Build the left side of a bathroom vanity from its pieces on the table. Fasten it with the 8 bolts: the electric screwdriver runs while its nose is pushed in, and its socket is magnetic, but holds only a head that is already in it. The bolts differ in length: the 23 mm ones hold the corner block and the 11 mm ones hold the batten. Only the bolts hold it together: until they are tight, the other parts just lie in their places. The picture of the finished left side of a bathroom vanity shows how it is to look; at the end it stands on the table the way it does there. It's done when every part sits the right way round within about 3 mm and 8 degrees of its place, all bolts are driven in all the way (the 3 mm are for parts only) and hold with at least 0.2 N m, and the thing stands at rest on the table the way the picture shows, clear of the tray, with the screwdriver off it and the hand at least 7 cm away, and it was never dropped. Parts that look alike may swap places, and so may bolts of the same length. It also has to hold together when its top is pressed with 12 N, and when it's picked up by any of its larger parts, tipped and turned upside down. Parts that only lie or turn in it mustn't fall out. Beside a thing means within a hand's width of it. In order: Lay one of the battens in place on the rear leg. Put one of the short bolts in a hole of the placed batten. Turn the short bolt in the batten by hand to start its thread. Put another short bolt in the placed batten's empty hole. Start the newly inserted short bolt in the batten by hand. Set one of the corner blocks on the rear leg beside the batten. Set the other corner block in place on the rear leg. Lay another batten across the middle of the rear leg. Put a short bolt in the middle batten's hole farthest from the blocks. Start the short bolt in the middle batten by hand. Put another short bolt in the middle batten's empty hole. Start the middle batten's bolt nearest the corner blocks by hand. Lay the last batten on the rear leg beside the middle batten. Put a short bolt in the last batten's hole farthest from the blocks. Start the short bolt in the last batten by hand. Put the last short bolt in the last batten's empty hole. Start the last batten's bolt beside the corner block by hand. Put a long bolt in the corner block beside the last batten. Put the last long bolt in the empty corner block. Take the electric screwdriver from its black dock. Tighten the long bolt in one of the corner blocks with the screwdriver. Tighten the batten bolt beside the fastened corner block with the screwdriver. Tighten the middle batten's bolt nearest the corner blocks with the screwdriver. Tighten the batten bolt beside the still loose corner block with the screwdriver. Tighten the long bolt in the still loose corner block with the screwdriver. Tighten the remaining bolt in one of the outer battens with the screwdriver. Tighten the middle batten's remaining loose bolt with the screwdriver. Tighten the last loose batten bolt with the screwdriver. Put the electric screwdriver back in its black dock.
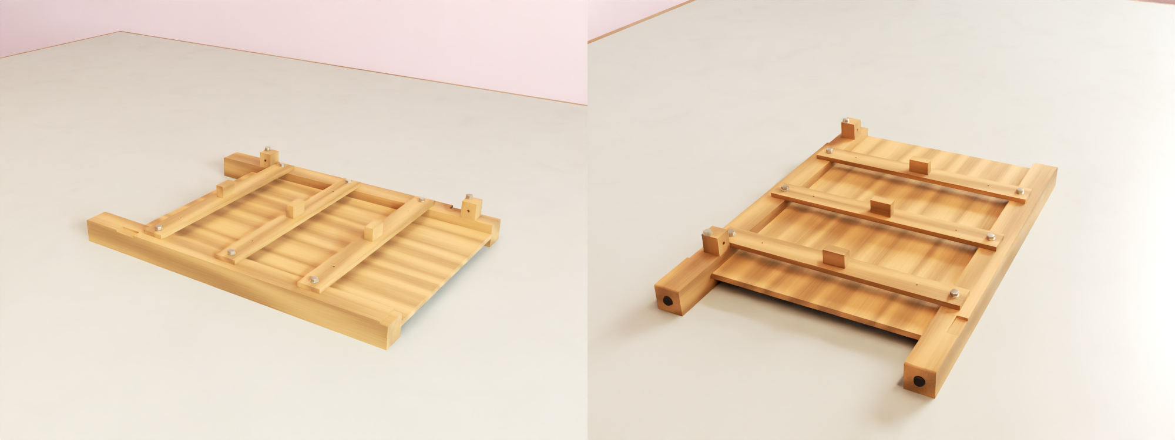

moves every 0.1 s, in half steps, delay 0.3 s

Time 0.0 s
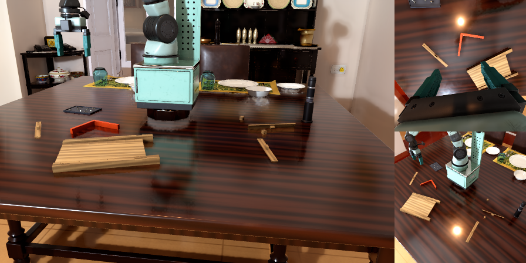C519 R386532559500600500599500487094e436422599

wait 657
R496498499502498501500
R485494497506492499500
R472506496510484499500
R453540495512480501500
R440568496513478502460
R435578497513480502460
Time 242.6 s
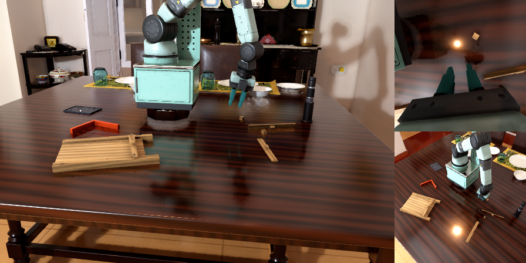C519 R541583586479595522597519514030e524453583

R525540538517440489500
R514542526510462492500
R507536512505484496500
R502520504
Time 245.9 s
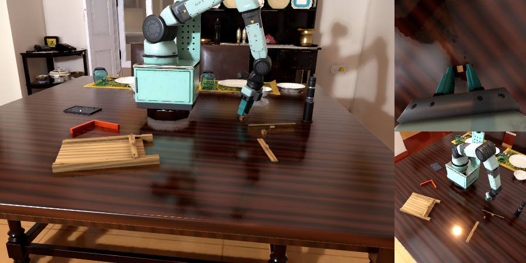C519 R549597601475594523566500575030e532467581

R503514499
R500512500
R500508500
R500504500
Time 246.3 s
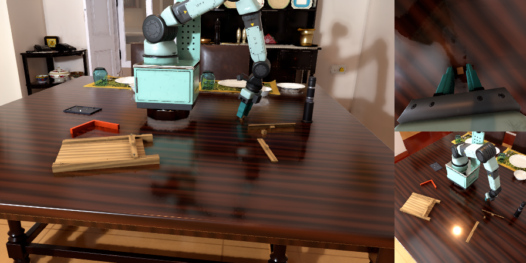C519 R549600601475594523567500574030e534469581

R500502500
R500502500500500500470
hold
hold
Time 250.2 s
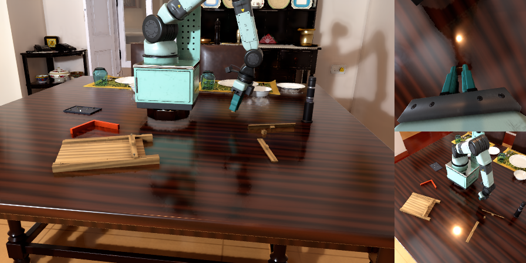C519 R534587581472595515547500588014e520455574

R430484417499484502500
R427486418499484502500
R427490422498486499500
R426492427498486499500
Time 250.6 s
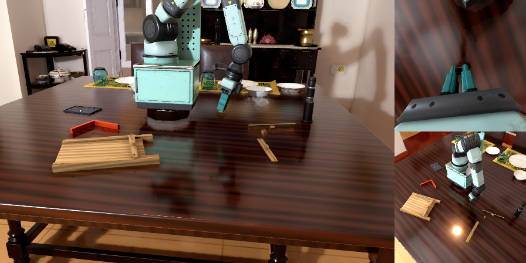C519 R519583563471595510535500594014e509451567

R424494430499486502500
R420496429499486502500
R416500432499486502500
R415502436500486500500
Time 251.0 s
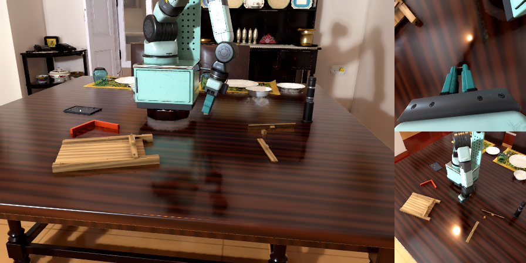C519 R504581547470595507525501597014e499448560

R417500437500486500500
R414498435499486502500
R415502436499486502500
R412506437499486502500
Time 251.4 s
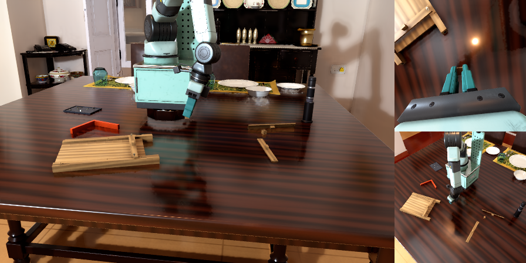C519 R485581533469595504514501599014e487449554

R409506434499486502500
R409504439499486502500
R412506444499484502500
R413512447499482502500
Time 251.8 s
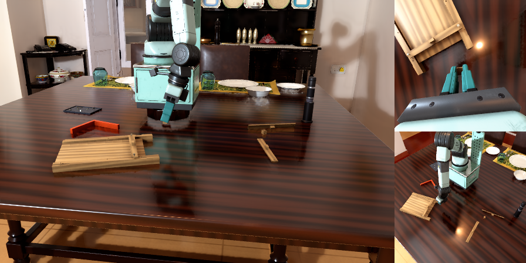C519 R466582519468595500504501600014e476451548

R410522447501480503500
R414528449501480503500
R422538458501480503500
R435546464499480502500
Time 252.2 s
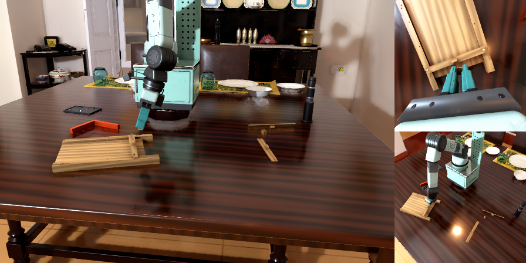C519 R447585506467594496491501600014e464455543

R460546478499486502500
R482540491
R497526498
R500510500500500500500
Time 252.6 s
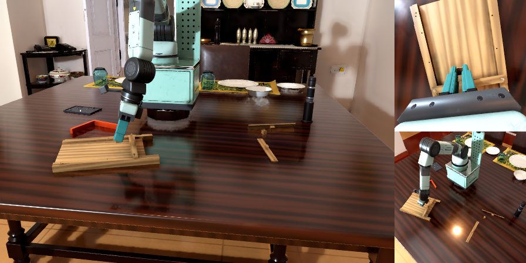C519 R434594499467594492477500597014e457464537

hold
hold
hold
hold
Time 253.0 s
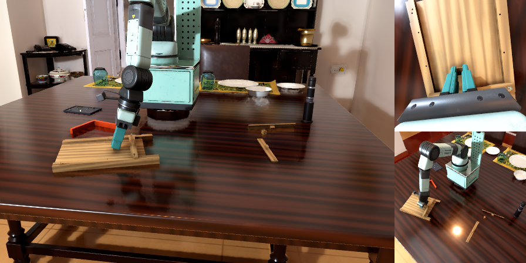C519 R433597498467594492477500597014e457467535

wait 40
R500502500
R500506500
R500506500
R500504500
R500502500
R500502500
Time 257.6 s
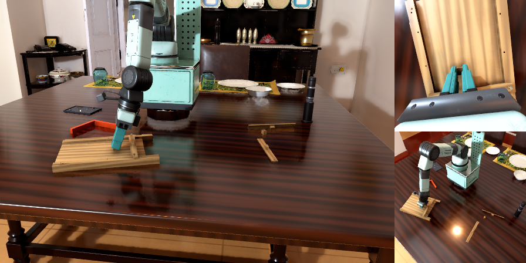C519 R433598498467594492477500597014e457468535

R500502500
R500500500
hold
hold
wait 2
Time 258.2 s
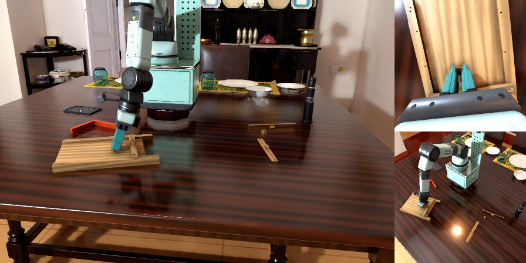C519 R433598498467594492477500597014e458468535

hold
hold
hold
hold
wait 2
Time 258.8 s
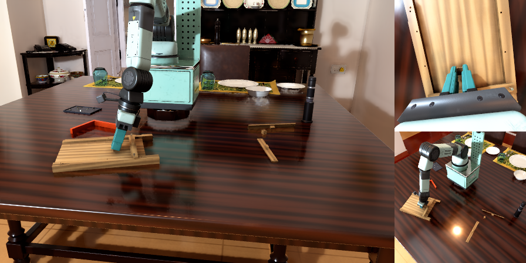C519 R433598498467594492477500597014e458468535

hold
hold
hold
hold
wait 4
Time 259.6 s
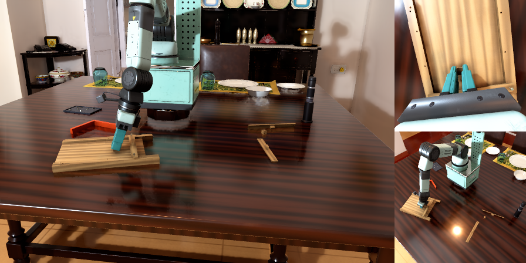C519 R433598498467594492477500597014e458468535

hold
hold
hold
hold
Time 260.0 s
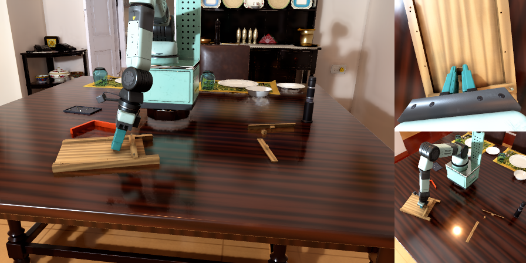C519 R433598498467594492477500597014e458468535

hold
hold
hold
hold
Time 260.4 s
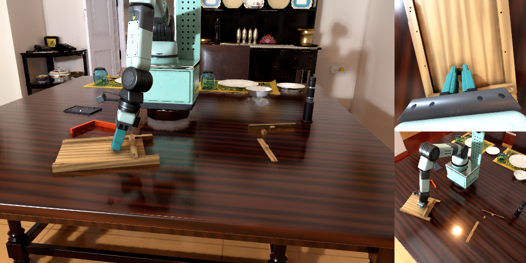C519 R433598498467594492477500597014e458468535

hold
hold
hold
hold
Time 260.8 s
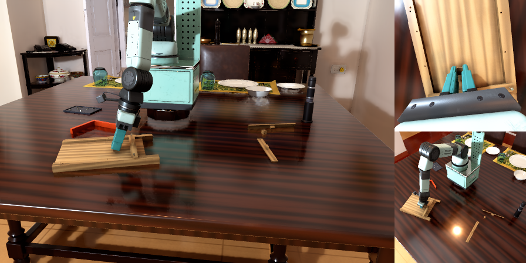C519 R433598498467594492477500597014e458468535

hold
hold
hold
hold
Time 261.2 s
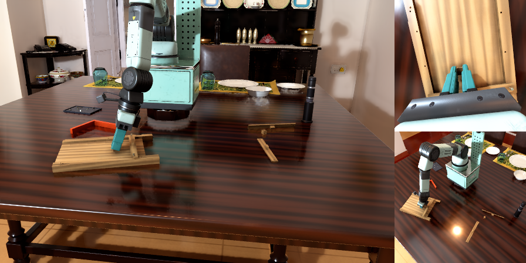C519 R433598498467594492477500597014e458468535

hold
hold
hold
hold
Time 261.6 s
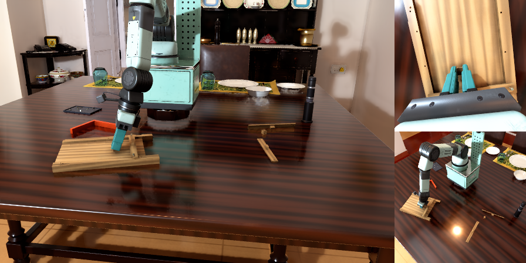C519 R433598498467594492477500597014e458468535

hold
hold
hold
hold
hold
R500500500500500500515
R500500500500500500510
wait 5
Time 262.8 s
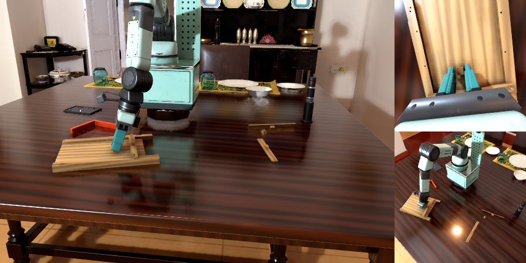C519 R433598498467594492477500597024e458468535

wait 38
R500496500502500497500
R499476502508502484500
R499456502514502468506
R494448501521502451500e336482551
R493450503524502439500e338508555
R496462502522502428500
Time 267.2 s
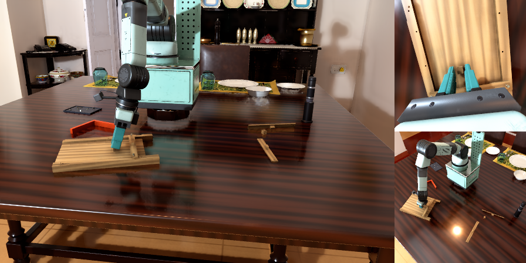C519 R433592499481598500478496597024e442465539

R498478499519502421500
R497502498513504420500
R498524496504506426500
R497536498502504443500
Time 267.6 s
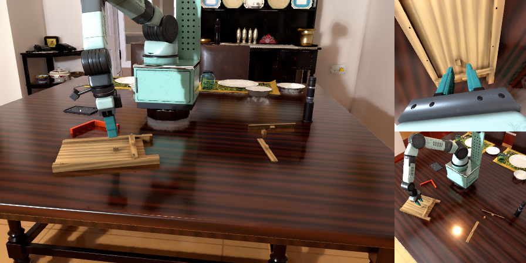C519 R432586499526596514477492597030e409473549

R498536499499504461500
R501524498499502480500
hold
R500502500
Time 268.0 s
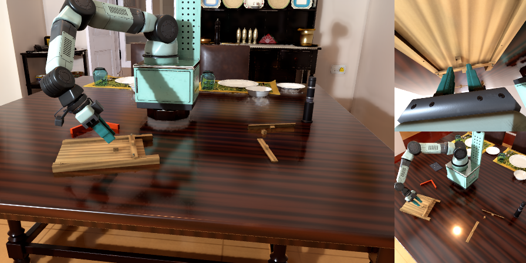C519 R431592498564575515478500598030e393497555

hold
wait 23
R504504501
R510510499
R507516500
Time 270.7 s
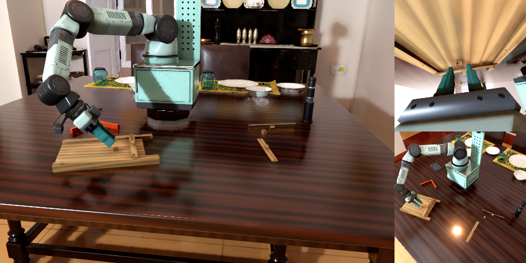C519 R431593498565575515478500598030e392500555

R502518501
R502516501
R502512501
R500508500
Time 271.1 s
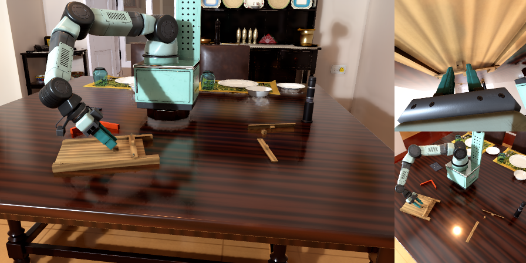C519 R432596499565574515478500597030e393502554

R500506500
R501504498
hold
R500500500
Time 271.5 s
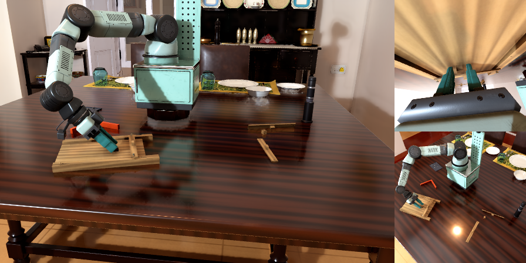C519 R433598499565575515478500598030e393503554

R500500500500500500470
hold
hold
hold
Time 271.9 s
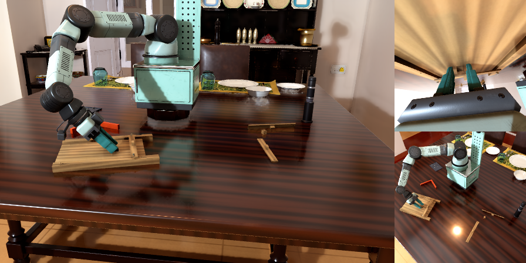C519 R433598498565575515478500598027e393504554

hold
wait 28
R503488499499500509500
R506472494499498523500
R513464487497496544500
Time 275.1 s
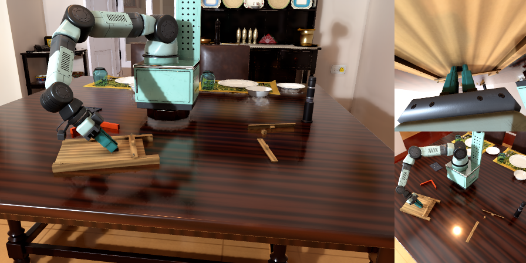C519 R433598498565575515478500597014e393504554

R521468483495494564500
R531472475492494577500
R537476470491494578500
R543480464488494576500
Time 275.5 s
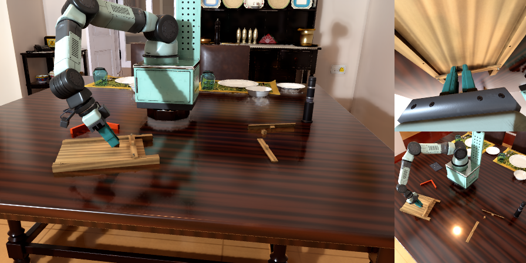C519 R436592496539591514476495597014e404484548

R547484462484494574500e698456456
R553492463482494574500
R550500468478494572500
R541508475476494568500
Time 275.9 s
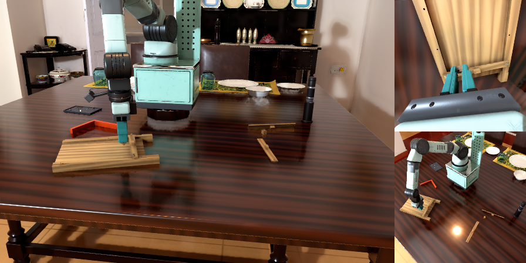C519 R444588489485599505476491597014e442467537

R538516480474492564500
R526524486477492552500
R517528492482494534500
R508526498491498518500
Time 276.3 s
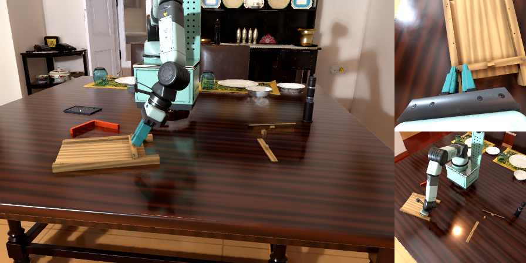C519 R454589484440579487475496597014e484475536

hold
R500504500
hold
hold
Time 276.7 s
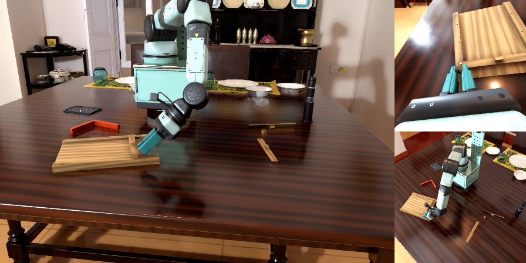C519 R457593482429567480473501596014e496484537

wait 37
R500502500
R499504502
R499504502
R500504500
hold
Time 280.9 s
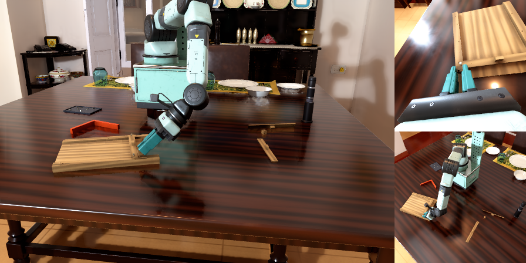C519 R457594483429567480473500596014e496485537

R500502500
R500502500
R500502500
R500502500
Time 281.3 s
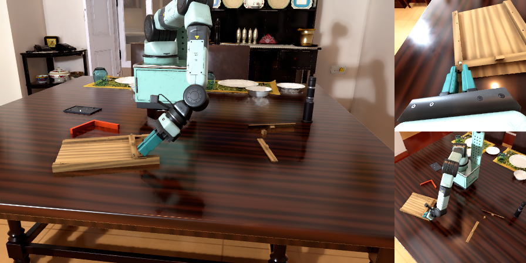C519 R457595483429567480473500596014e496485537

R500502500
R500502500
R500502500
R500502500
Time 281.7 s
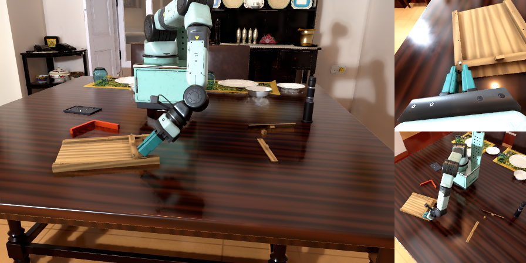C519 R457595483429567480473500596014e496486537

R500502500
R500502500
R500504500
hold
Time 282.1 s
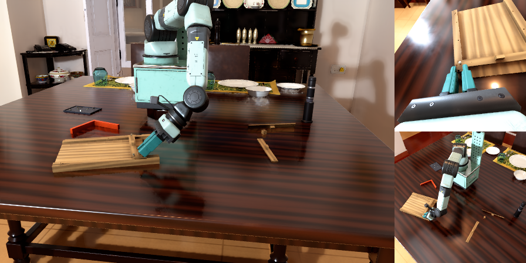C519 R457595483429567480473500596014e496486537

hold
R500500500
hold
hold
